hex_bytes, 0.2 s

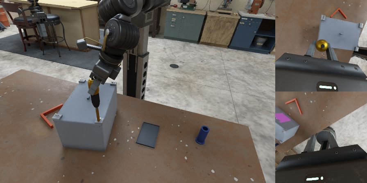R -567 320 1005, 13 97 -20, -73 23 64, 39. L -131 313 446, -46 89 7, 14 -1 99, 34. Base. Camera 678, 3 58 81, 100 -5 0

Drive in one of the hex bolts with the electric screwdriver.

800800800800800800A457F9802810800800800FFF800800800
